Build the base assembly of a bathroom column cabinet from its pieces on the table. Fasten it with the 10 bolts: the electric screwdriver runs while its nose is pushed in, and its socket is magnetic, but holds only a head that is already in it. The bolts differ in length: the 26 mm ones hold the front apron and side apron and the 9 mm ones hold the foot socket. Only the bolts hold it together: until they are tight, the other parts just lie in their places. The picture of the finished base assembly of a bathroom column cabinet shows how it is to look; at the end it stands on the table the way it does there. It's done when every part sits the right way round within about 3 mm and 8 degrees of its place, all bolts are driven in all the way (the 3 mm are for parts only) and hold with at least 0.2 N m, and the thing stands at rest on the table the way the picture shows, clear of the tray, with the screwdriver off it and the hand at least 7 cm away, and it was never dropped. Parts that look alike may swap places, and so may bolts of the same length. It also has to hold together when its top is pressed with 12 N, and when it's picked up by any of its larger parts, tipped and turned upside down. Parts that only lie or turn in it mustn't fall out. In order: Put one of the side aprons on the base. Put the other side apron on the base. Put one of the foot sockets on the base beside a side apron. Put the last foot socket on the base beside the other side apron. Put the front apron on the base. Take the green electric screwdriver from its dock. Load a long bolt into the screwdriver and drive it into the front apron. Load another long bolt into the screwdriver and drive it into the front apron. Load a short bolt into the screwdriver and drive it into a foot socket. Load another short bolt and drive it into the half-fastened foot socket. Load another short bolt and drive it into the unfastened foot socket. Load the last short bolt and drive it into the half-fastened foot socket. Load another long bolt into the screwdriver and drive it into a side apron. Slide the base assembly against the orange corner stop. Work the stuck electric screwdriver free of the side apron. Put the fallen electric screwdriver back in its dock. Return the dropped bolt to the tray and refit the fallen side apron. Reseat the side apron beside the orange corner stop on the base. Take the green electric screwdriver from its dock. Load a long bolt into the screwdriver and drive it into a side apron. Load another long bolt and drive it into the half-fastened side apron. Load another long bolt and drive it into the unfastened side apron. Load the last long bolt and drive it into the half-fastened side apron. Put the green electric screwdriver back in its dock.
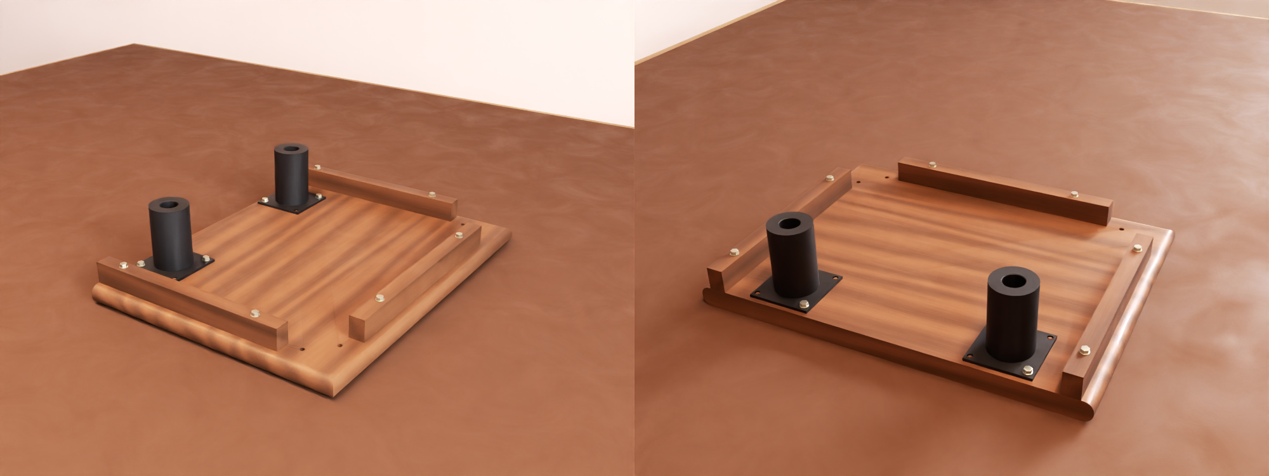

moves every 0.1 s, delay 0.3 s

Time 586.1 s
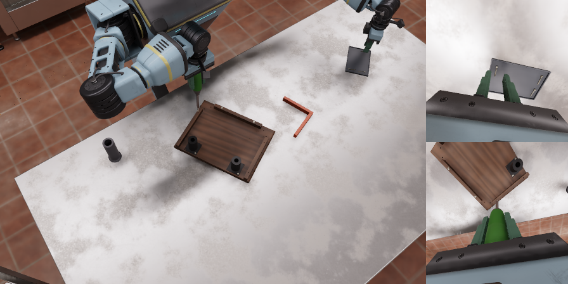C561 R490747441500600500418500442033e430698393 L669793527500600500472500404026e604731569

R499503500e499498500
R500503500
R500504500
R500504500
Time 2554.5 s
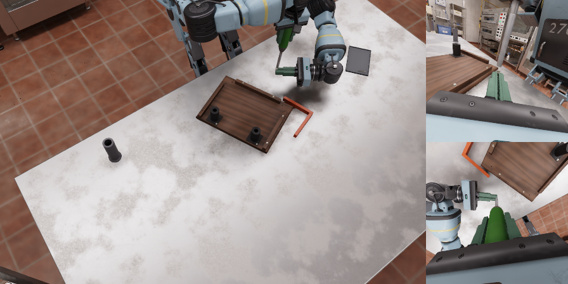C561 R566738483498600504404499473033e494692457 L565779484401507508508500600002e614760555

R500504500
R500505499
R500506498
R500507498
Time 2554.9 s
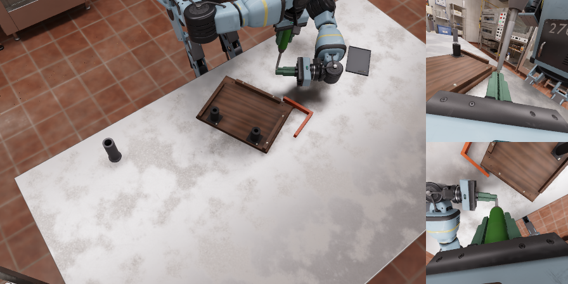C561 R566740484498600504404499473033e494693456 L565779484401507508508500600002e614760555

R500508499
R499509499
R499507499
hold
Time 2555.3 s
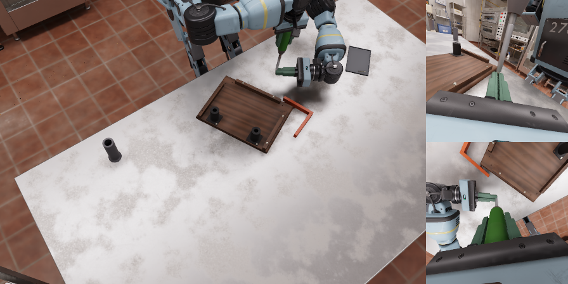C561 R566742483498600505404500473033e494694456 L565780484401507508508499600000e614760555

R499503499
R499500499
R499498499
hold
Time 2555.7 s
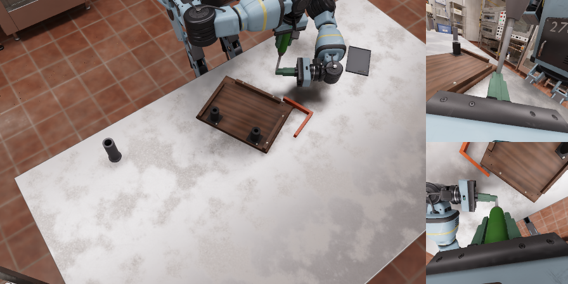C561 R566743483499600506404500473033e494695456 L565780484401508508508499600000e614760555

hold
hold
hold
hold
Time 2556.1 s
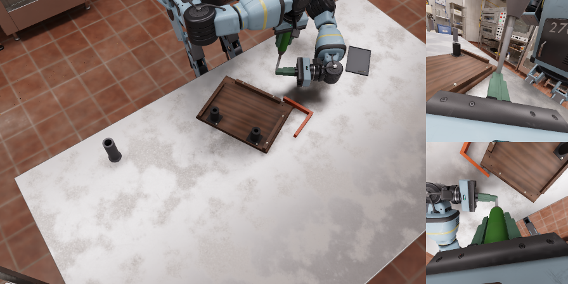C561 R566742483499600504404500473033e494694456 L565779484401507508508499600000e614760555

hold
hold
hold
hold
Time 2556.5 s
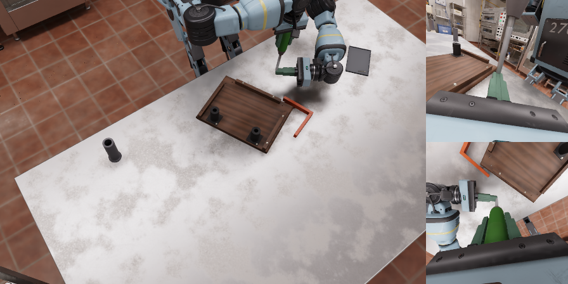C561 R566742483499600505404500473033e494694456 L565779484401507508508499600000e614760555

hold
hold
R500501499 L500499501500500501514
R499500499
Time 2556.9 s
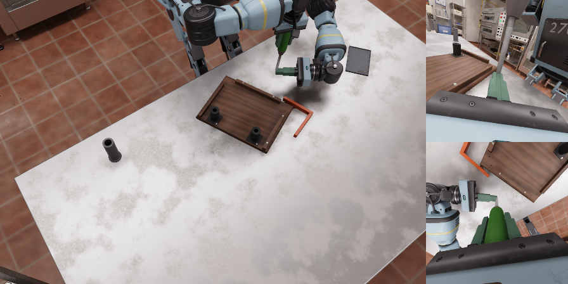C561 R566742483499600505404500473033e494694456 L565779484401507508508499600000e614760555

R499499499 L502499500
L507499499
R497500501 L513499499500500500500
R493499501 L519500499
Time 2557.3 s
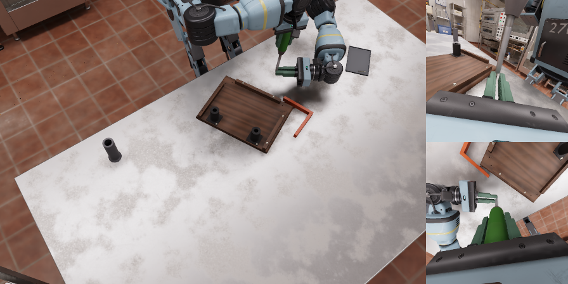C561 R566742483499600503404500473033e494694456 L565779484401507508508499600014e614760555

R486498500 L519501499
R476498497 L513501499
R465499494 L504499500500500500507
R456499492 L494498500500498499500
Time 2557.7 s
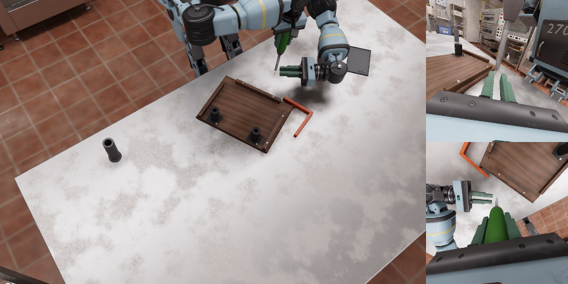C561 R564742483498600504404499473033e491694455 L571779483401507508508500600014e615757553

R453499492 L483498500500496498525
R453500492 L470496499500493498500
R453501491 L458494497501490498533
R451501489e447504500 L450493494501487497500
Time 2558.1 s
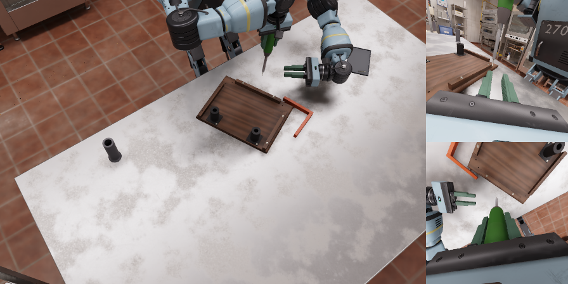C561 R547742480499600504404500473033e474695450 L571778483400508506506500600028e616758556

R451501489 L446493493500486497540e500512515
R456501492e453505506 L445492493500486497500
R464504495501500501500 L448495496501486497518e499513506
R476503495e471502507 L455488496499487497500
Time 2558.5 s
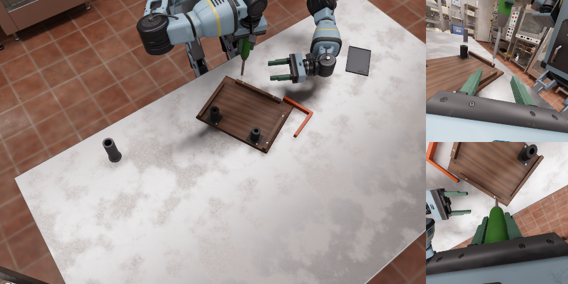C561 R526742476499600504404500473033e451698450 L552775481401512490490499599075e617763563

R484511497 L461499500501490498500e499506498
R494505497e491500503 L470495496500493498500
R498507499 L475508497501496499500e494506492
Re499497501 L481505493
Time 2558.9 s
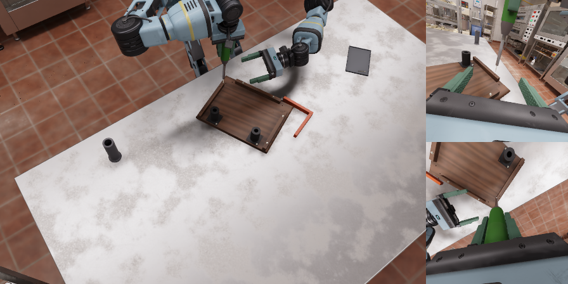C561 R512745473499600504404500473033e438701452 L530772479406516471471500596100e615765564

L484515497e490510493
Re499495501 L489506496
L493511499e496507498
Re499495501 L498500498
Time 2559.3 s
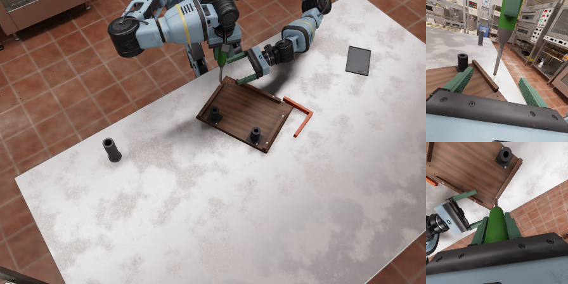C561 R511747473499600504404500473033e437702452 L520774477407517466466500594100e611766561

hold
L500498500500499500500
hold
hold
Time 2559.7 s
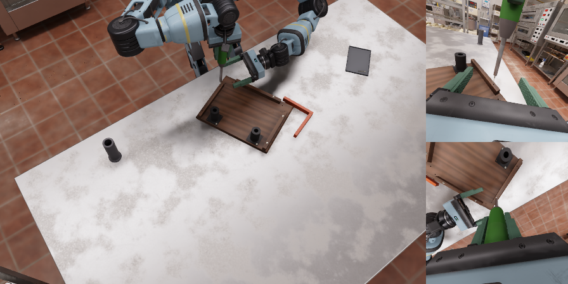C561 R511747473498600504404500473033e437701452 L518777476407517466466500594100e609767560

hold
hold
hold
hold
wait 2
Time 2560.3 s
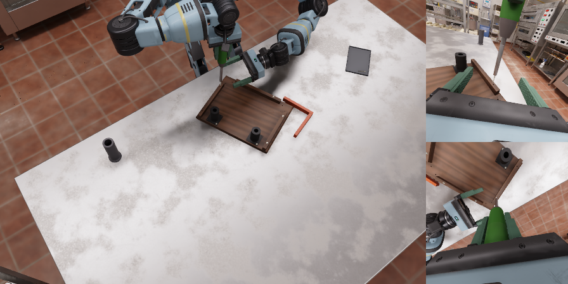C561 R511747473498600505404500473033e437701452 L517777476408518466465499594100e609768560

hold
hold
hold
hold
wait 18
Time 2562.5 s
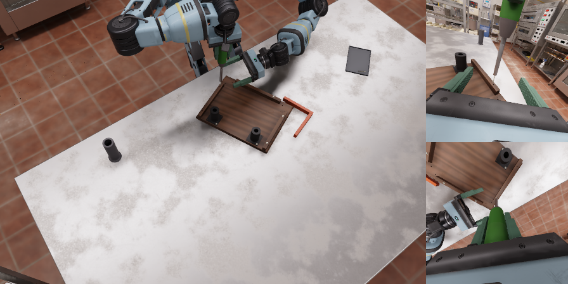C561 R511747473498600505404500473033e437701452 L517777476408518466465499594100e609768560

hold
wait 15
R500501501
R499503502499500500500
R499504503
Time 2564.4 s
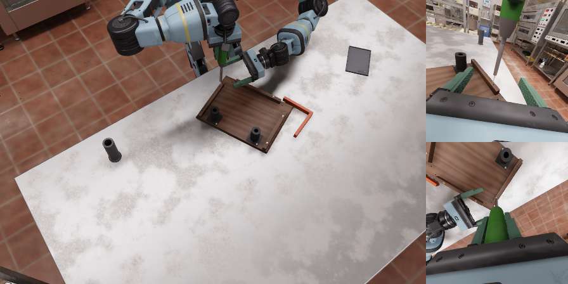C561 R511747473498600505404500473033e437701452 L517777476408518466465499594100e609768560

R499503503
hold
hold
hold
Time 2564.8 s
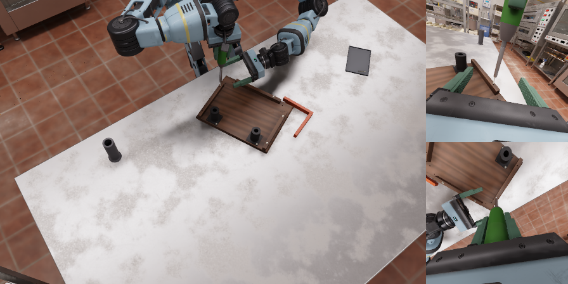C561 R511749474498600504404499473033e437702452 L517777476408518466465499594100e609768560

hold
hold
hold
hold
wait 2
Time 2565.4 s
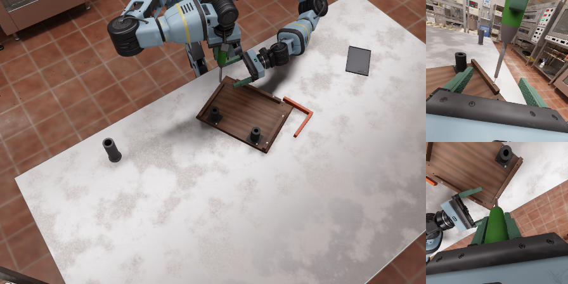C561 R511749474498600504404499473033e437702452 L518777476408518466465499594100e609768560

hold
hold
hold
hold
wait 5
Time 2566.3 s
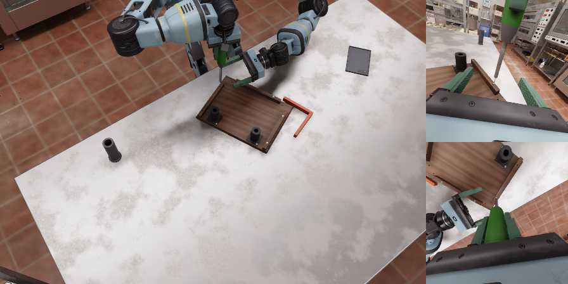C561 R511749474498600504404499473033e437702452 L517777476408518466465499594100e609768560

hold
hold
hold
hold
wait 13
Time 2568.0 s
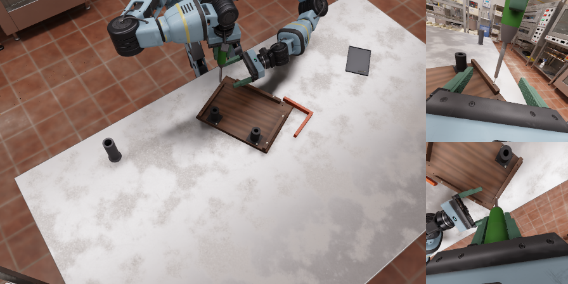C561 R511749474498600504404499473033e437702452 L517777476408518466465499594100e609768560

hold
hold
hold
hold
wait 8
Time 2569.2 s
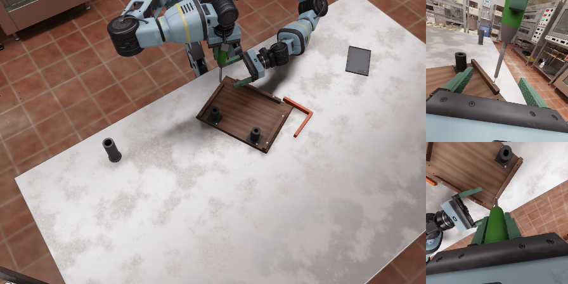C561 R511749474498600504404499473033e437702452 L517777476408518466465499594100e609768560

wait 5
R500500499
R500501499
R500503500
R500503501
R500503500
R500504500
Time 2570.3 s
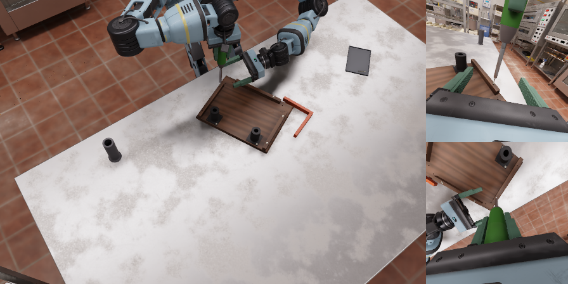C561 R511750474498600504404499473033e437703452 L517777476408518466465499594100e609768560

R500504500
R500504500
R500504500
R500504500
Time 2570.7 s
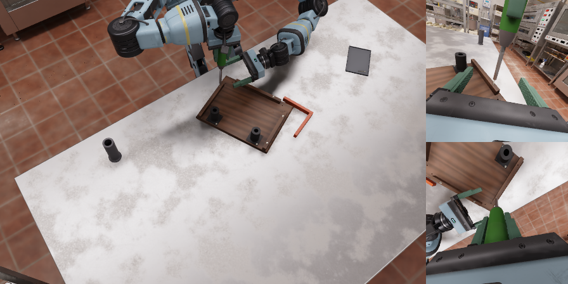C561 R511752474498600504404499473033e437704452 L517777476408518466465499594100e609768560

R500504500
R499504500
R499503499
R500499500
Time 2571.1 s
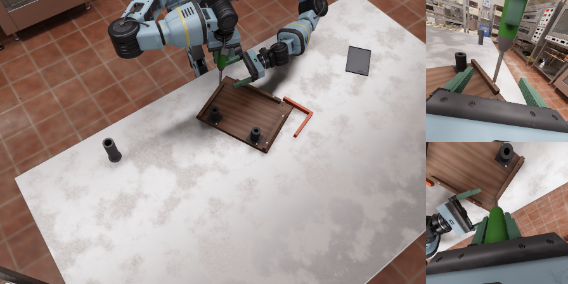C561 R511754474498600504404499473033e437705452 L517777476408518466465499594100e609768560

R500499500
hold
hold
hold
